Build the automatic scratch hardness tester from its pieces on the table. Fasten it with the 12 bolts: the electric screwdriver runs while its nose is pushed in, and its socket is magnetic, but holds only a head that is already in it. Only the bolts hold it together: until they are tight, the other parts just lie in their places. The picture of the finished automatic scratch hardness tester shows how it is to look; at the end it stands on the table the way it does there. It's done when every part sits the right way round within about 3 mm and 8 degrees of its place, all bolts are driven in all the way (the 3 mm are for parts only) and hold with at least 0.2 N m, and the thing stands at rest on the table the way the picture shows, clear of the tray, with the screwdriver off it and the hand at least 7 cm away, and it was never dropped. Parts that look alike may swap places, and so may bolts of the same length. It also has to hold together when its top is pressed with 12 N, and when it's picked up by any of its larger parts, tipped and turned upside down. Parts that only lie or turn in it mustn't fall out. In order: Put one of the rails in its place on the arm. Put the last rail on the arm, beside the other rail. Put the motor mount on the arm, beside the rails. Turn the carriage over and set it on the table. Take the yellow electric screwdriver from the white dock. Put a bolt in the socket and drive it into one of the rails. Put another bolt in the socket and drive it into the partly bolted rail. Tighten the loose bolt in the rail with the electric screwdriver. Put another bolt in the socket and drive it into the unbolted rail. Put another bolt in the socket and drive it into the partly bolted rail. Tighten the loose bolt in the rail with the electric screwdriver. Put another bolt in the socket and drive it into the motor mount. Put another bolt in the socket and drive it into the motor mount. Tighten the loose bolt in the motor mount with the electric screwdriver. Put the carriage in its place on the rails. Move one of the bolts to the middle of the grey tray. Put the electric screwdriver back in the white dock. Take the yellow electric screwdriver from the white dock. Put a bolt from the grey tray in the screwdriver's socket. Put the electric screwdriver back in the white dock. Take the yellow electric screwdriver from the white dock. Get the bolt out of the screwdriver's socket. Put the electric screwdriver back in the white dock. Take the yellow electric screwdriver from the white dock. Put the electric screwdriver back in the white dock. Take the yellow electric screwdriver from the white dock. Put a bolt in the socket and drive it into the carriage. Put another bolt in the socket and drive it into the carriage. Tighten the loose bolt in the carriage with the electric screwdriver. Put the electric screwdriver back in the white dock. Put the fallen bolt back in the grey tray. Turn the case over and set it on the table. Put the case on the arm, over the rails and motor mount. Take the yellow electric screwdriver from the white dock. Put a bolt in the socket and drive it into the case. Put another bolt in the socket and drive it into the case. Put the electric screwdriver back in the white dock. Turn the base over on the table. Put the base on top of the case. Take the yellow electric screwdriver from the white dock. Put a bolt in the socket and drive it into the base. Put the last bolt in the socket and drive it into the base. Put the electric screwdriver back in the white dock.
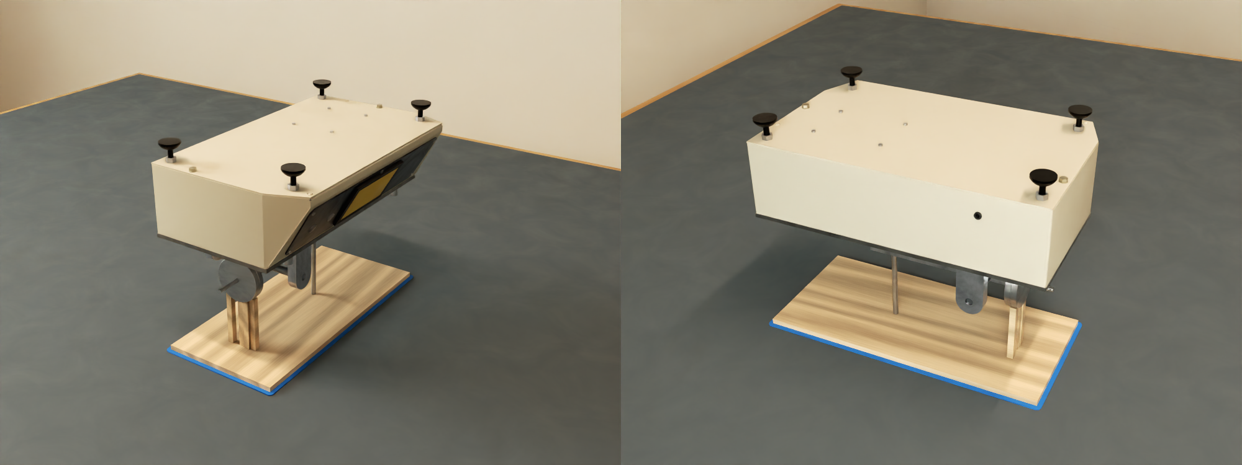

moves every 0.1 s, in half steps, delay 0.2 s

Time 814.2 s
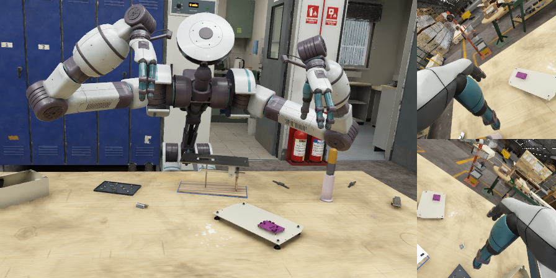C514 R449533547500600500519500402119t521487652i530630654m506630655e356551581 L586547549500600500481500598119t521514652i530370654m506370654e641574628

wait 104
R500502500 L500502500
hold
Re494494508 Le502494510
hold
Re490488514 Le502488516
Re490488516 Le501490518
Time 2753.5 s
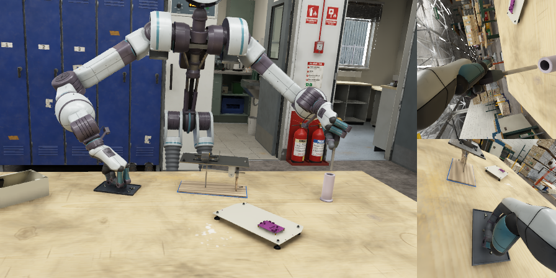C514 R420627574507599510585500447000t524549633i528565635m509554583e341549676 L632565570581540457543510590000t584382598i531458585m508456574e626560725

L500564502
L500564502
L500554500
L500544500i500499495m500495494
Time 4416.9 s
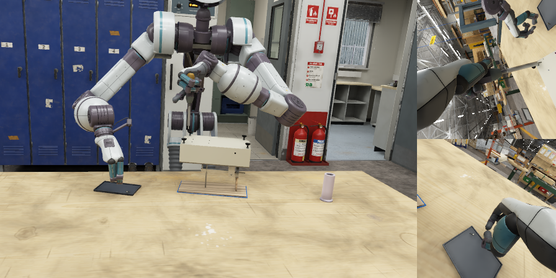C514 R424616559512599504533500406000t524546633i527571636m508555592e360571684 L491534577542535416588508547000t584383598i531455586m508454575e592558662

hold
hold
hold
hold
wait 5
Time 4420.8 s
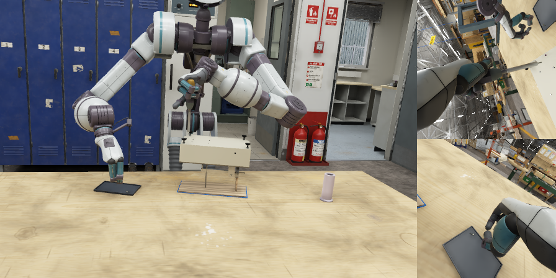C514 R424616559512599504533500406000t524546633i527571636m508555592e360571684 L492540578542535416588508547000t584383598i531455586m507454575e593560665

hold
hold
hold
hold
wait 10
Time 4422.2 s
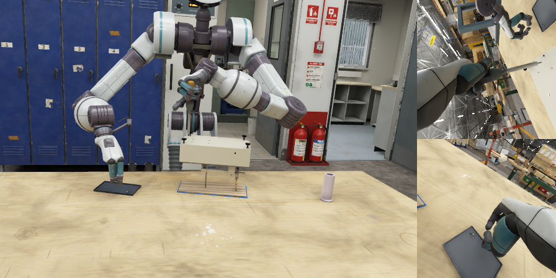C514 R424616559512599504533500406000t524546633i527571636m508555592e360571684 L492541578542535416588508547000t584383598i531455586m507454575e593561665

hold
hold
hold
hold
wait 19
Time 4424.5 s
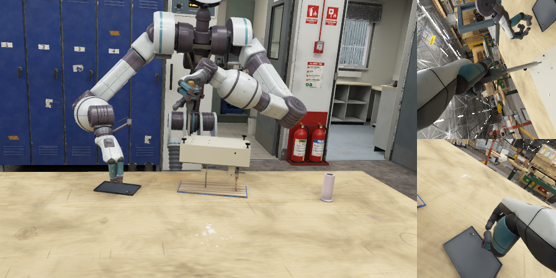C514 R424616559512599504533500406000t524546633i527571636m508555592e360571684 L492541578542535416588508547000t584383598i531455586m507454575e593561665

hold
hold
hold
hold
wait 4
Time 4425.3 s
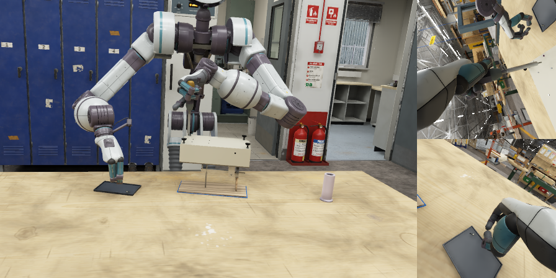C514 R424616559512599504533500406000t524546633i527571636m508555592e360571684 L492541578542535416588508547000t584383598i531455586m507454575e593561665

hold
hold
hold
hold
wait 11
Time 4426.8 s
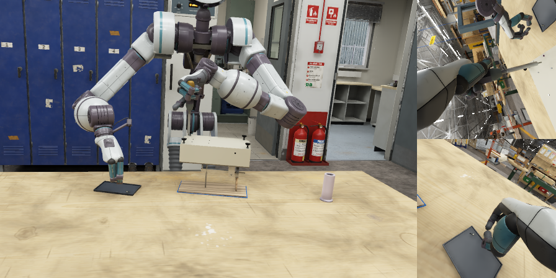C514 R424616559512599504533500406000t524546633i527571636m508555592e360571684 L492541578542535416588508547000t584383598i531455586m507454575e593561665

hold
hold
hold
hold
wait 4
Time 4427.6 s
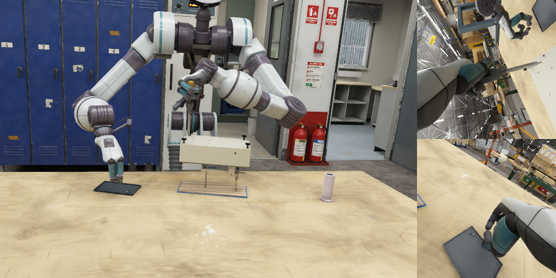C514 R424616559512599504533500406000t524546633i527571636m508555592e360571684 L492541578542535416588508547000t584383598i531455586m507454575e593561665

hold
hold
hold
hold
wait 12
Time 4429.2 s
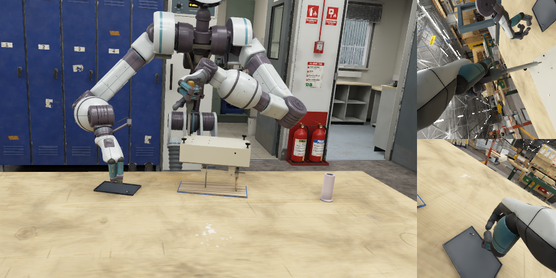C514 R424616559512599504533500406000t524546633i527571636m508555592e360571684 L492541578542535416588508547000t584383598i531455586m507454575e593561665

hold
hold
hold
hold
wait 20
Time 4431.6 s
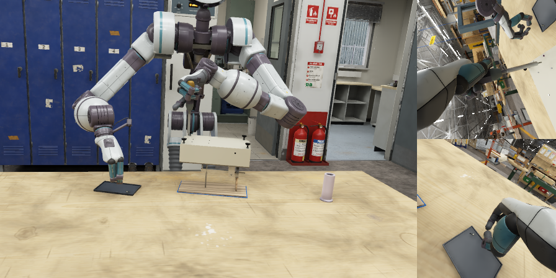C514 R424616559512599504533500406000t524546633i527571636m508555592e360571684 L492541578542535416588508547000t584383598i531456586m507454575e593561665

hold
hold
hold
hold
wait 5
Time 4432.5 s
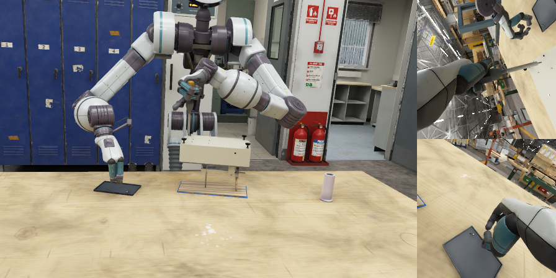C514 R424616559512599504533500406000t524546633i527571636m508555592e360571684 L492541578542535416588508547000t584383598i531456586m507454575e593561665

hold
hold
hold
hold
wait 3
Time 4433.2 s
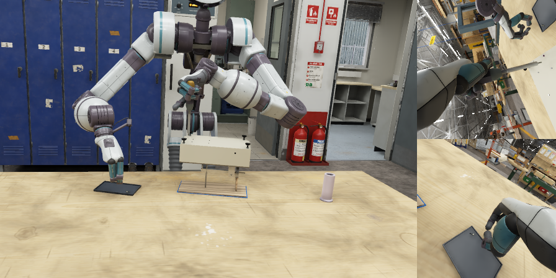C514 R424616559512599504533500406000t524546633i527571636m508555592e360571684 L492541578542535416588508547000t584383598i531456586m507454575e593561665

hold
hold
hold
hold
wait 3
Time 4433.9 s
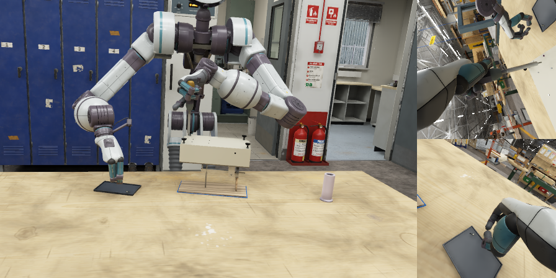C514 R424616559512599504533500406000t524546633i527571636m508555592e360571684 L492541578542535416588508547000t584383598i531456586m507454575e593561665

hold
hold
hold
hold
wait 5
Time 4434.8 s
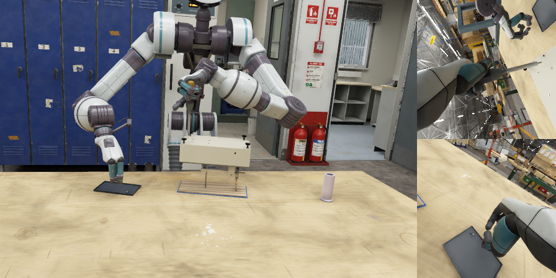C514 R424616559512599504533500406000t524546633i527571636m508555592e360571684 L492541578542535416588508547000t584383598i531456586m507454575e593561665

hold
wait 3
L500502500
L500504500502500502500
L498508502
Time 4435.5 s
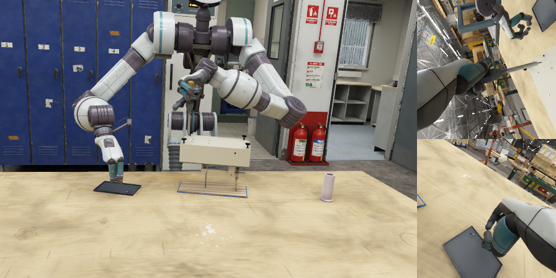C514 R424616559512599504533500406000t524546633i527571636m508555592e360571684 L492541578542535416588508547000t584383598i531456586m507454575e593561665

L498512502
L498512502
L500508500
L500504500
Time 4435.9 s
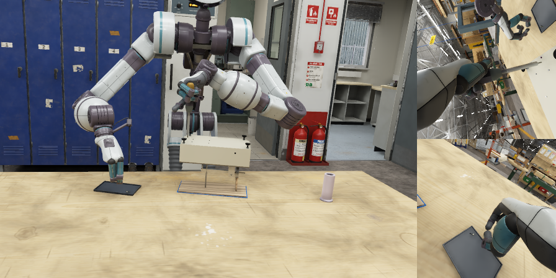C514 R424616559512599504533500406000t524546633i527571636m508555592e360571684 L491543578542535416588509547000t584383598i531456586m507454575e593562666

L500504502
hold
hold
hold
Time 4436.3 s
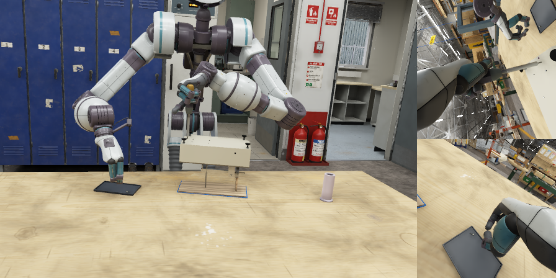C514 R424616559512599504533500406000t524546633i527571636m508555592e360571684 L491544578542535416588509547000t584383598i531456586m507454575e593563667

hold
hold
hold
hold
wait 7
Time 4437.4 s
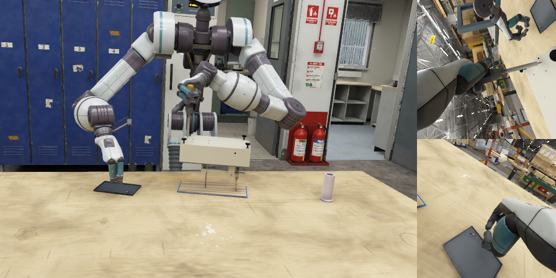C514 R424616559512599504533500406000t524546633i527571636m508555592e360571684 L491544578541535416588509547000t584383598i531456586m507454575e593563667

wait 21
L498498500
L498496500
L494494501500500502500
L490494500
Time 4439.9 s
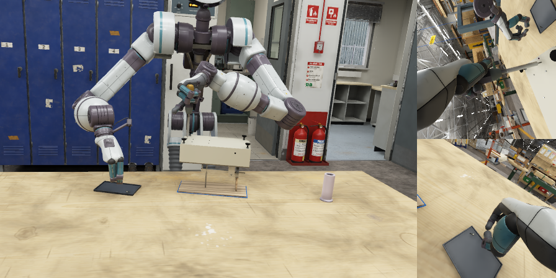C514 R424616559512599504533500406000t524546633i527571636m508555592e360571684 L491544578541535416588509547000t584383598i531456586m507454575e593563667

L488498500
L488500500
L492500501
L496500501
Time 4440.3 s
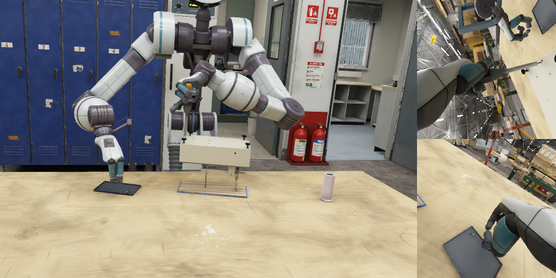C514 R424616559512599504533500406000t524546633i527571636m508555592e360571684 L489543578541535416588510547000t584383598i531456586m507454575e591563666

L500500500
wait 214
L500500502
L500500502500502500500
hold
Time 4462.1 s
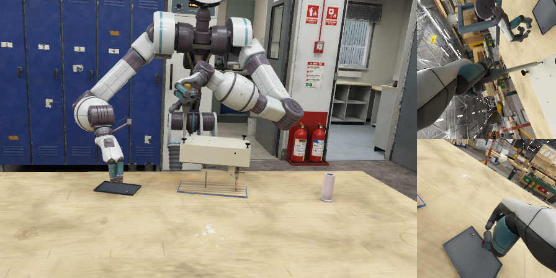C514 R424616559512599504533500406000t524546633i527571636m508555592e360571684 L488544578541535416588510547000t584383598i531456586m507454575e590563666

L500500500500500500500
hold
hold
hold
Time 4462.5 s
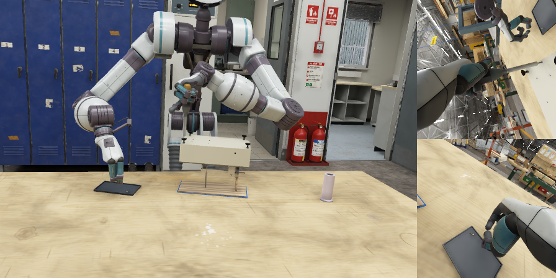C514 R424616559512599504533500406000t524546633i527571636m508555592e360571684 L488544578541535416588510547000t584383598i531456586m507454575e591563666

L502500502
hold
L500500502
L498498500
L498500498
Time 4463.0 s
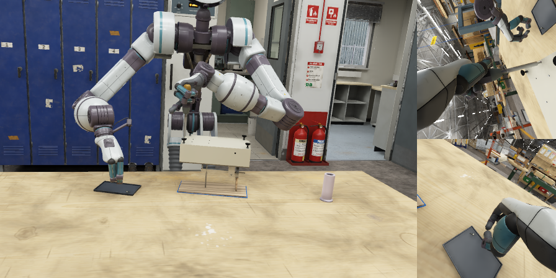C514 R424616559512599504533500406000t524546633i527571636m508555592e360571684 L488544578541535416588510547000t584383598i531456586m507454575e591564666

L500500498
L502500500
L502498502
hold
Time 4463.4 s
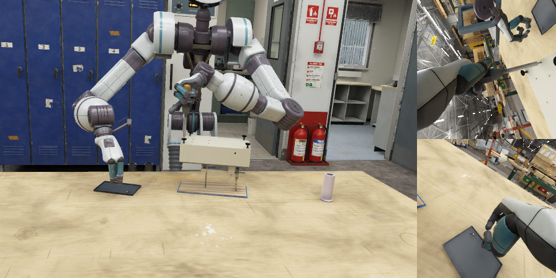C514 R424616559512599504533500406000t524546633i527571636m508555592e360571684 L488544578541535416588510547000t584383598i531456586m507454575e591564666

hold
L498500500
hold
L500500500
hold
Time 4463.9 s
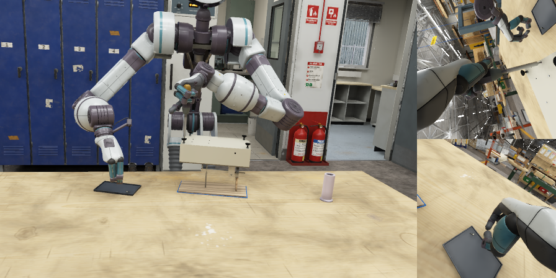C514 R424616559512599504533500406000t524546633i527571636m508555592e360571684 L488544578541535416588510547000t584383598i531456586m507454575e591564666

L500500500
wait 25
L502500502
hold
hold
hold
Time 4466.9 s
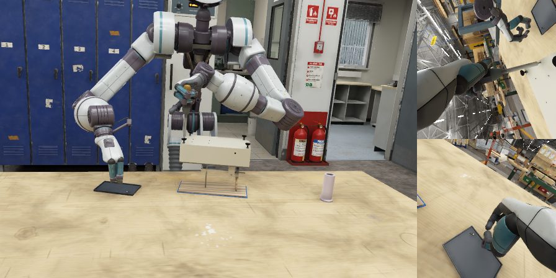C514 R424616559512599504533500406000t524546633i527571636m508555592e360571684 L488545578541535416588510547000t584383598i531456586m507454575e591564667

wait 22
L500500500
hold
L500502500
L500502500
L500502500
L500502500
hold
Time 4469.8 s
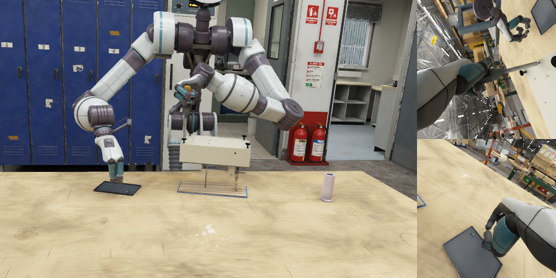C514 R424616559512599504533500406000t524546633i527571636m508555592e360571684 L488545578541535416588510547000t584383598i531456586m507454575e591564667

hold
L500500502
hold
hold
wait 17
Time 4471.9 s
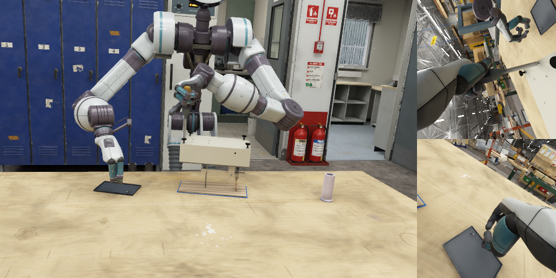C514 R424616559512599504533500406000t524546633i527571636m508555592e360571684 L488546578541535416588510547000t584383598i531456586m507454575e591564667

hold
hold
hold
L500500500
hold
L500502500
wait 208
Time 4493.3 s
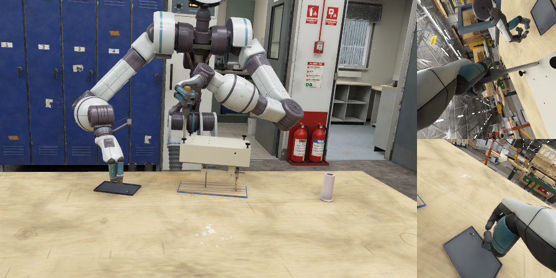C514 R424616559512599504533500406000t524546633i527571636m508555592e360571684 L488546578541535416588510547000t584383598i531456586m507454575e591564667

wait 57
L500502498
L500504498498500500500e502498500
L500508498
L500510500498500498500i501500495
L500508502
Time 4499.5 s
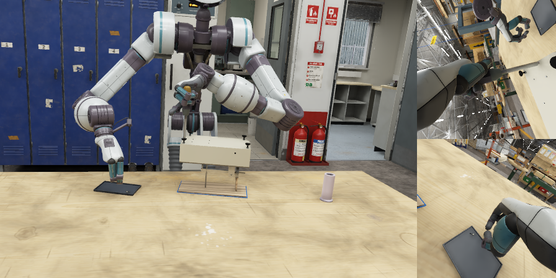C514 R424616559512599504533500406000t524546633i527571636m508555592e360571684 L488546578541535416588510547000t584383598i531456586m507454575e591564667

L498506500
L499506496m500497495
L501504496
L502504500
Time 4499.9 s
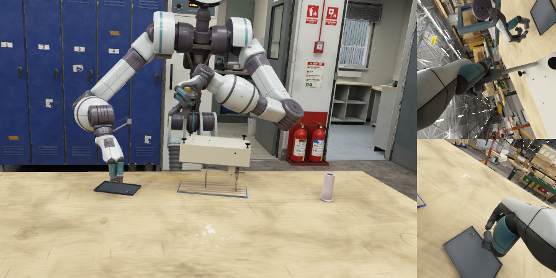C514 R424616559512599504533500406000t524546633i527571636m508555592e360571684 L488546578541535416588510547000t584383598i531456586m507454575e591564667

hold
L498506500
L498504498
L502504500
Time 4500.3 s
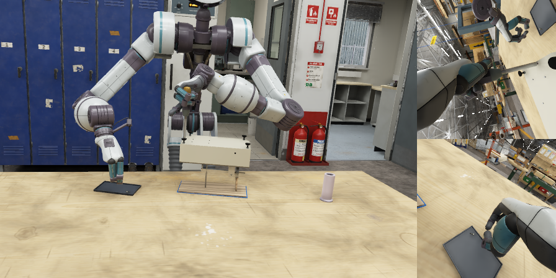C514 R424616559512599504533500406000t524546633i527571636m508555592e360571684 L488546578541535416588510547000t584383598i531456586m507454575e591564667

hold
L500506500
hold
L500506498
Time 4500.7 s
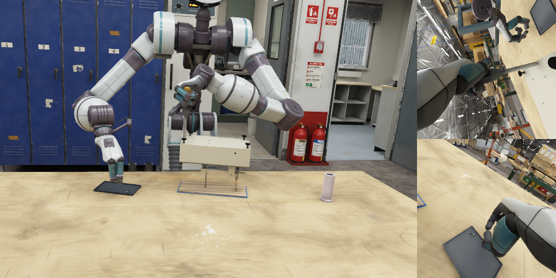C514 R424616559512599504533500406000t524546633i527571636m508555592e360571684 L488546578541535416588510547000t584383598i531456586m507455575e591564667

hold
hold
hold
hold
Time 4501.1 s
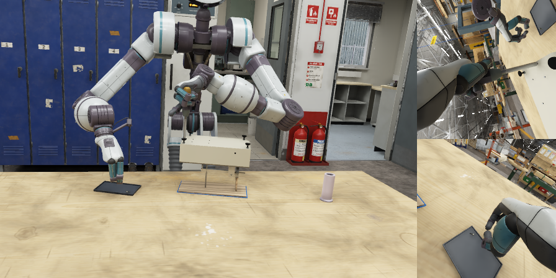C514 R424616559512599504533500406000t524546633i527571636m508555592e360571684 L488547578541535416588510547000t584383598i531456586m507455575e591565668

hold
hold
hold
L500506500
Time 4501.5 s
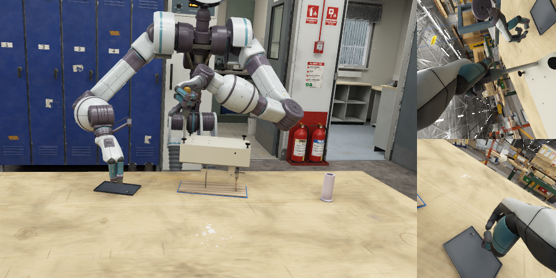C514 R424616559512599504533500406000t524546633i527571636m508555592e360571684 L488547578541535416588510547000t584383598i531456586m507455575e591565668

hold
hold
hold
hold
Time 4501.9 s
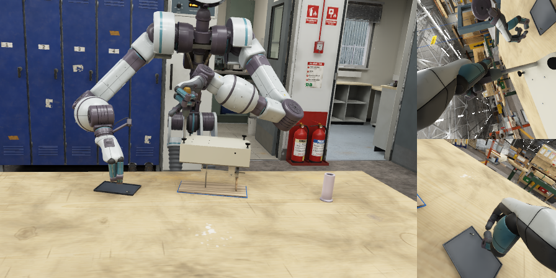C514 R424616559512599504533500406000t524546633i527571636m508555592e360571684 L488547578541535416588510547000t584383598i531456586m507455575e591565668

hold
hold
hold
hold
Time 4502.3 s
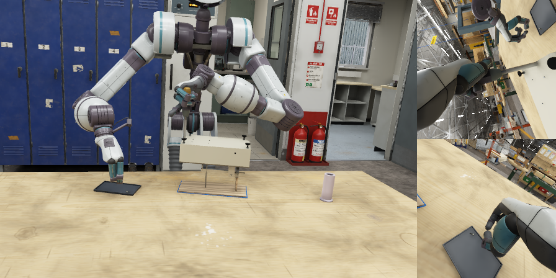C514 R424616559512599504533500406000t524546633i527571636m508555592e360571684 L488547578541535416588510547000t584383598i531456586m507455575e591565668

hold
hold
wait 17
L500508498
L500510498
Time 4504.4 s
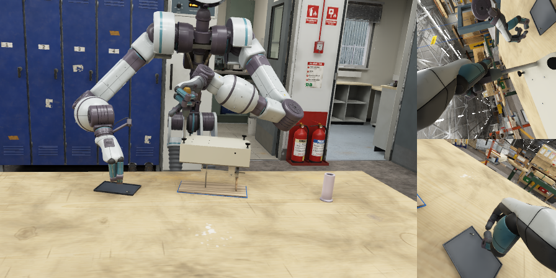C514 R424616559512599504533500406000t524546633i527571636m508555592e360571684 L488547578541535416588510547000t584383598i531456586m507455575e591565668

hold
L500508500496500497500
hold
hold
